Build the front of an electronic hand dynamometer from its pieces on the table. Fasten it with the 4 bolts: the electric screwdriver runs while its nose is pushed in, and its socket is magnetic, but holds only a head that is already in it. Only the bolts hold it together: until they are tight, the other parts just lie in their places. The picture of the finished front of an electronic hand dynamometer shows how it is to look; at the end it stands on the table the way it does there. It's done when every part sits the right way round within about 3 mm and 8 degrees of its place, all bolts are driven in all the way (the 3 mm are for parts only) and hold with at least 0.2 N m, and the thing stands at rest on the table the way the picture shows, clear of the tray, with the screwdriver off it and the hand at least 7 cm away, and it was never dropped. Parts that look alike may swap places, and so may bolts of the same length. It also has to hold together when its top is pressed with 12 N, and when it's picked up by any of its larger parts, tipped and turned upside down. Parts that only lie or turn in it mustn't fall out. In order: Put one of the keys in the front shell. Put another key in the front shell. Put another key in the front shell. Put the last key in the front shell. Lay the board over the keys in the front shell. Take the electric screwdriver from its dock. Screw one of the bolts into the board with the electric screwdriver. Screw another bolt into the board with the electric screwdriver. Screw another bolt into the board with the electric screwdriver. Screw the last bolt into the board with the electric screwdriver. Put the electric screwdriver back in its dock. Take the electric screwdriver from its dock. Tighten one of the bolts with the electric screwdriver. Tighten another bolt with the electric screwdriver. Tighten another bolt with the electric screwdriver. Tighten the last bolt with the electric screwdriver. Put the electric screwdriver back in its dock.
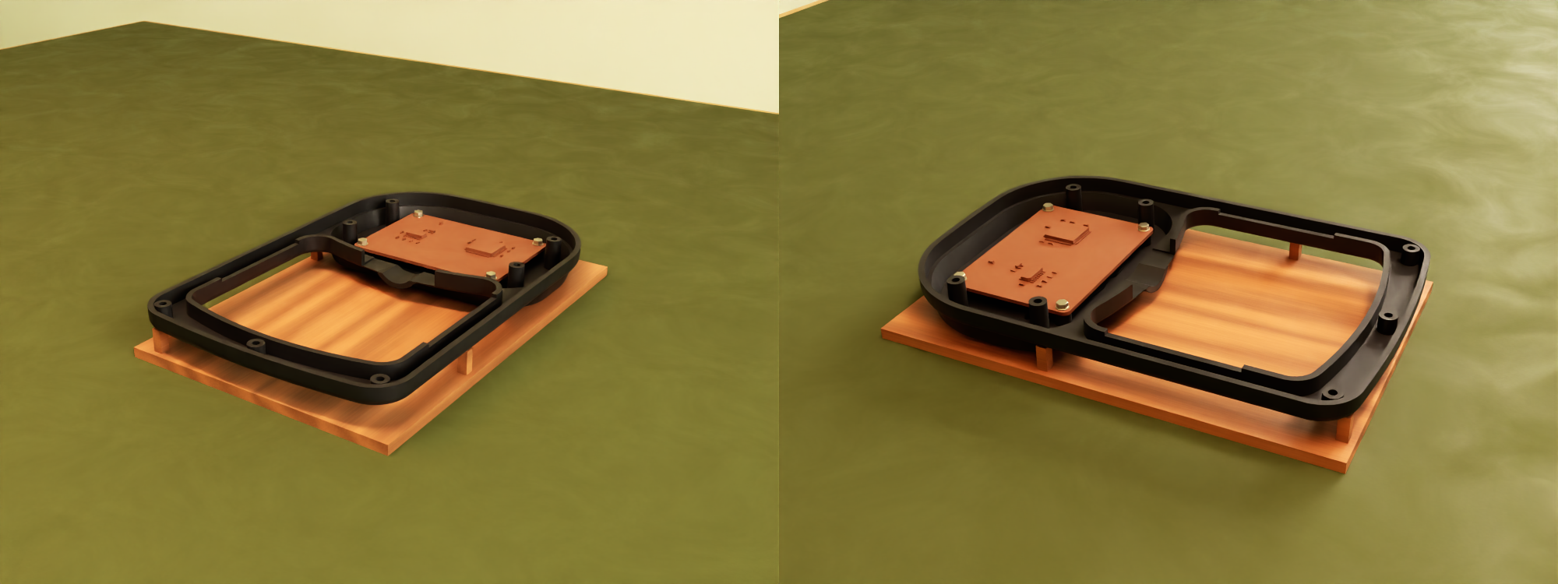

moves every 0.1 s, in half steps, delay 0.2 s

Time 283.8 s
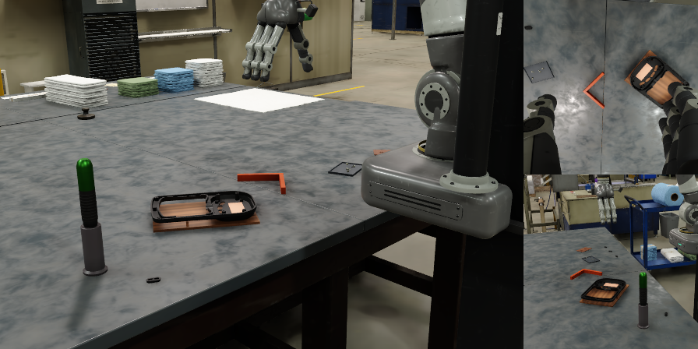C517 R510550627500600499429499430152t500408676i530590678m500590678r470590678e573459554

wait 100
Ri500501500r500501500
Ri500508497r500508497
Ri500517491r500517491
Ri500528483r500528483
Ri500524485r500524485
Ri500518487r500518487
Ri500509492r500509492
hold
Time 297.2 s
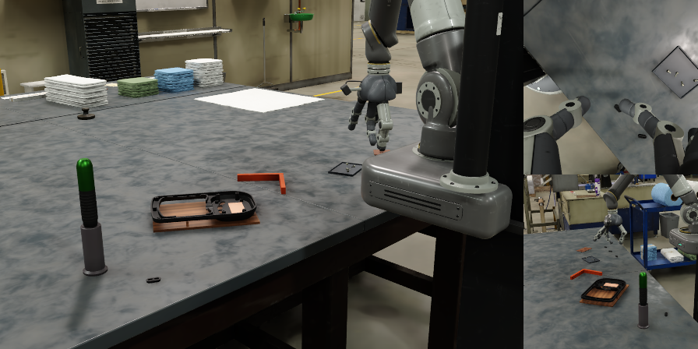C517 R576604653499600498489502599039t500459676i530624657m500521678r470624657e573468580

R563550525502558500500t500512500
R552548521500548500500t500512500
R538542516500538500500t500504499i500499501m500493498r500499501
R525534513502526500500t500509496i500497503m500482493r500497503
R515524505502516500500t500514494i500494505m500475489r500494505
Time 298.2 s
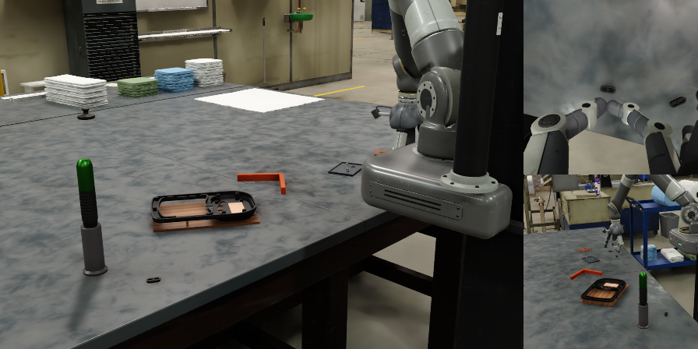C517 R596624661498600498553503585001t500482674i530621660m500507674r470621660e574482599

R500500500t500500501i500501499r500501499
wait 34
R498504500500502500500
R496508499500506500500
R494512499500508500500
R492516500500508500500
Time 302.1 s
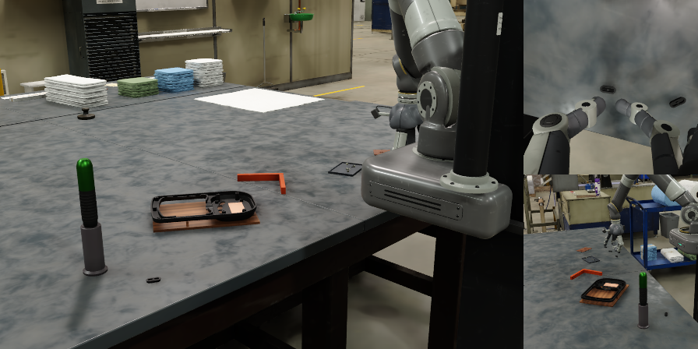C517 R596624661498600498553503585013t500480676i530624657m500517678r470624657e574482600

R492518502500508500500
R494518501500508500500
R496514501
R498510500
R500508500
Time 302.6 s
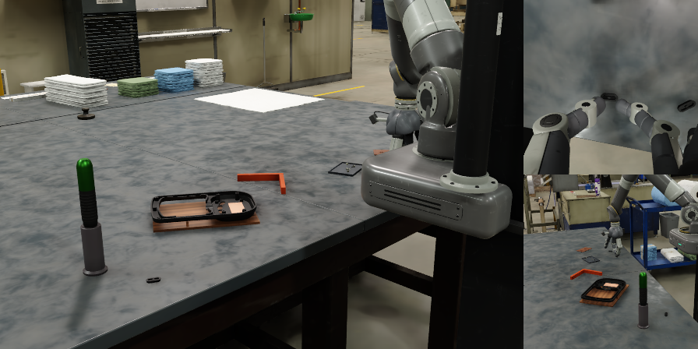C517 R594628661498600498559503580013t500480676i530624657m500517678r470624657e572485602

R500506502
hold
R500500500
hold
hold
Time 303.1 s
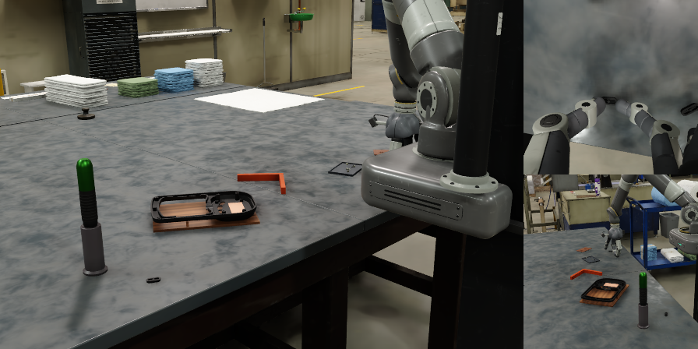C517 R594630662498600498560503580014t500480676i530624657m500517678r470624657e572486603

hold
Rt500505500m500496501
hold
Rt500505500m500496500
Rt500506500m500500499
Rt500505500
Rt500505500
Rt500502499i500499501m500496499r500499501
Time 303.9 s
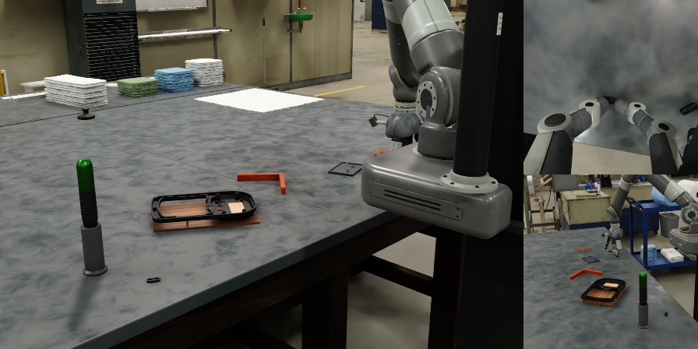C517 R594630662498600498560503580006t500486676i530624657m500515678r470624657e572486603

Ri500496504r500496504
Ri500495505r500495505
Ri500493505r500493505
Ri500497502r500497502
Ri500499501r500499501
R500500500i500498501r500498501
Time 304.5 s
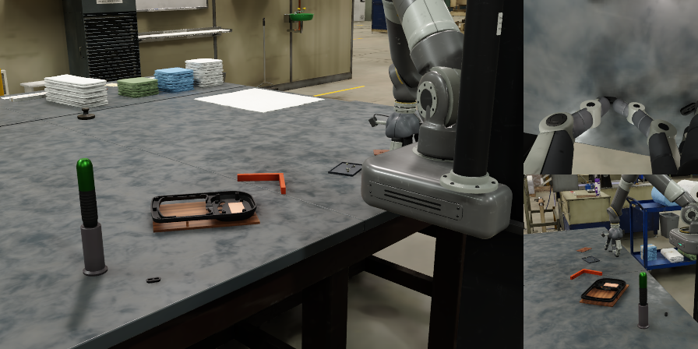C517 R594630662498600498560503580003t500486676i530620661m500513677r470620661e572486603

R500498498
R498492498i500498501r500498501
R495484497i500499501r500499501
R487474495
R476466491500498500500i500499501r500499501
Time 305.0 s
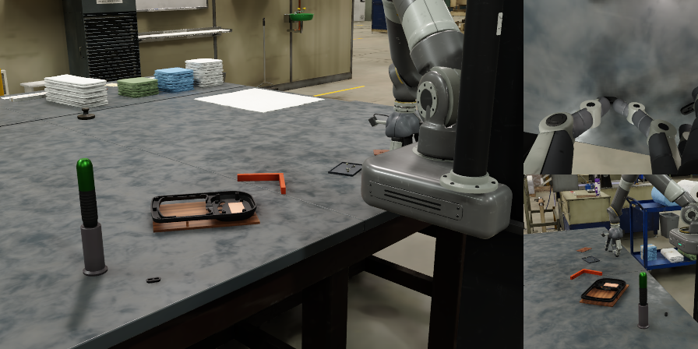C517 R594629661498600498560503580003t500487676i530615664m500513677r470615664e572485602

R460460484500496500500
R446460477500496498500
R431464474500494498500
R422470472500492500500
R417480469500492500500
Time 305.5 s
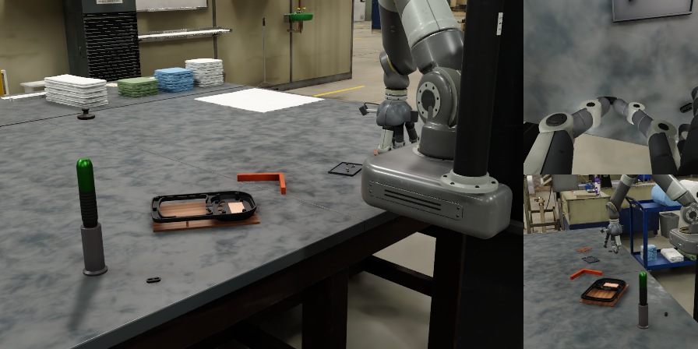C517 R585620658498600499558502581003t500487676i530615665m500513678r470615665e568479594

R415488467500490500500
R408494465498490500500
R406498465498492500500
R406500465500492500500
R406502465500490500500
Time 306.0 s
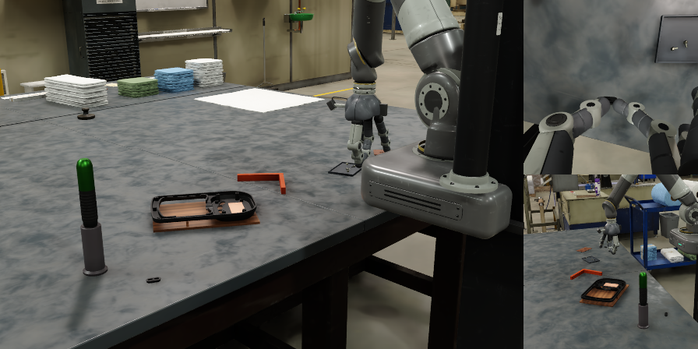C517 R561615649499600499551502586003t500487676i530615665m500513678r470615665e560474582

R407502467500490500500
R407500469500492500500
R409498467500492502500
R410498464500492502500
R408500465500490500500
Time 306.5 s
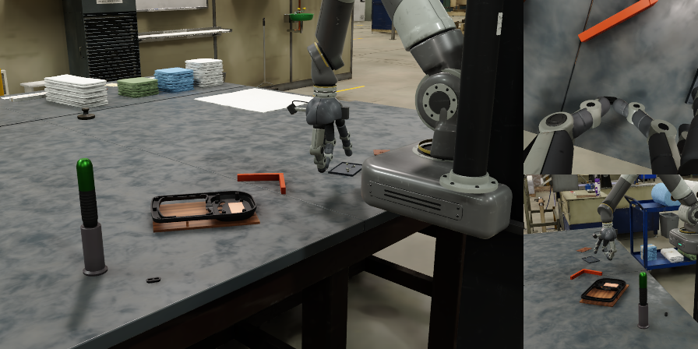C517 R535615640500600499544501590003t500487676i530615665m500513678r470615665e550473575

R408502463498490500500
R408500465500492502500
R411498466500492502500
R408502465500490500500
R408504465500492500500
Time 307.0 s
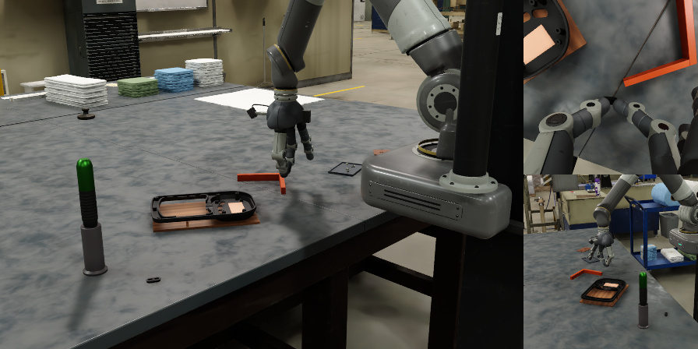C517 R509615630499600499536501593003t500487676i530615665m500513678r470615665e541475569

R410504464500492502500
R413506466500490502500
R422512470500492500500
R431518476500494500500
R449518482500496502500
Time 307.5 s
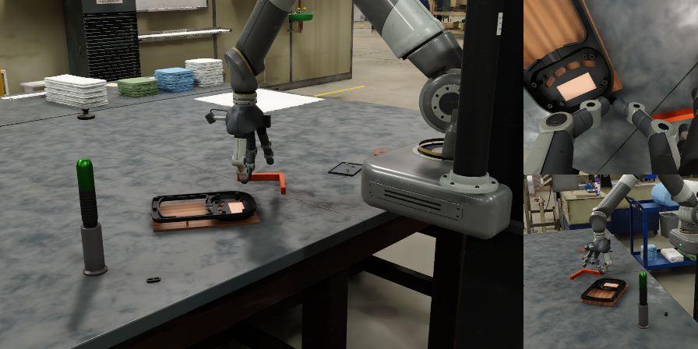C517 R484616620499600499528501596003t500487676i530615665m500513678r470615665e531481564

R464514487500496502500
R477510491
R489508494
R496504499
hold
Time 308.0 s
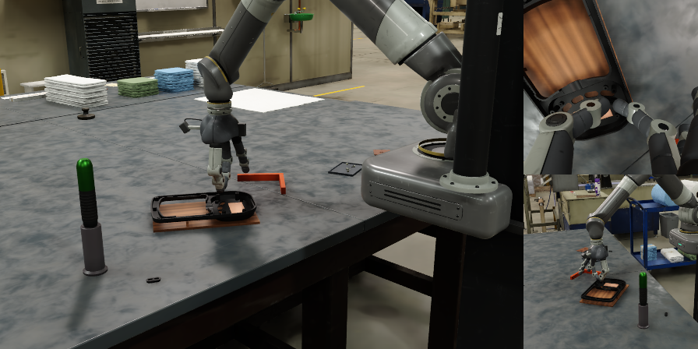C517 R471620616499600499524501597003t500487676i530615665m500513678r470615665e524487563

hold
hold
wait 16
R502502500
R502504498
R503508497
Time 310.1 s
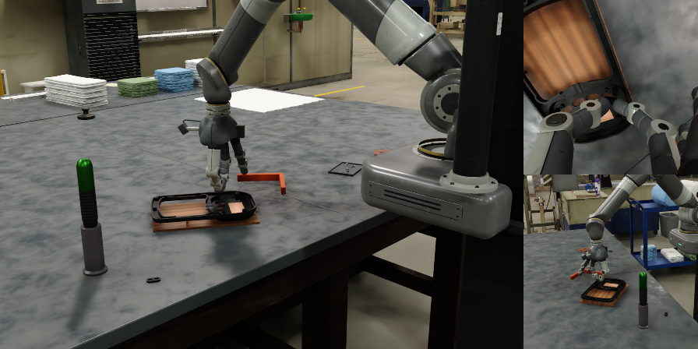C517 R470621615499600499524501597003t500487676i530615665m500513677r470615665e523487563

R505512497
R505514497500502500500
R503514497
R503512497
R502512498
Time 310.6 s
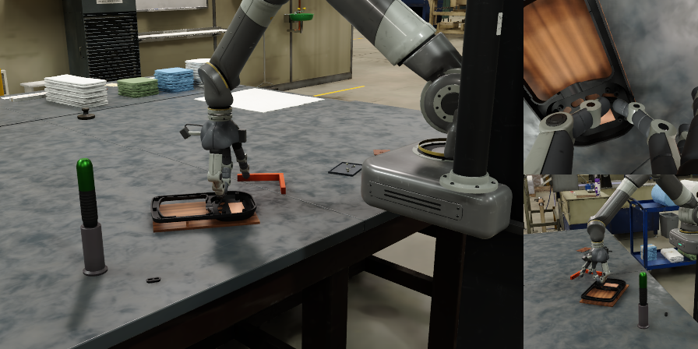C517 R471624615499600499524501597003t500487676i530615665m500513678r470615665e523487563

R502510500
R502508500
R500504500
hold
hold
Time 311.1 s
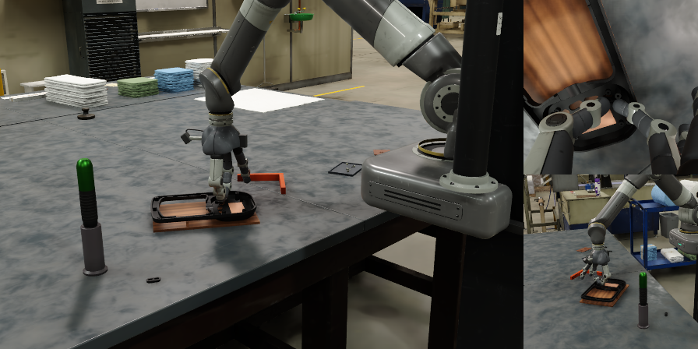C517 R472626614499600499524501597003t500487676i530615665m500513678r470615665e522489564

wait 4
R500502502
R500504502
R502504502
R502502500
R500502500
hold
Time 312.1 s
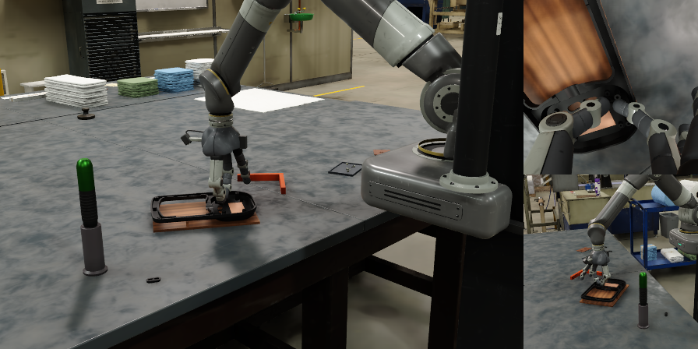C517 R472627615499600499524501597003t500487676i530615665m500513677r470615665e522489564

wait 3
Rt500501499i500501499r500501499
Rt500499500i500505497m500501500r500505497
Rt500497500i500508494r500508494
Rt500496500i500508493m500502501r500508493
R500498500
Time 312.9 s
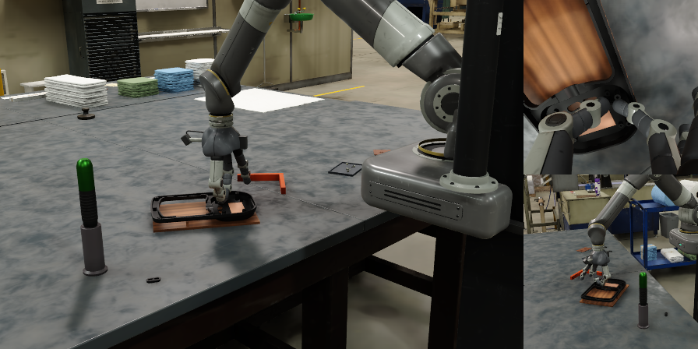C517 R472627614499600499525501597003t500486676i530616664m500513677r470616664e522489564

R500496500t500498500i500502498m500503501r500502498
R500492500i500505496r500505496
R500486500i500505496m500501500r500505496
R500482500
R500478500
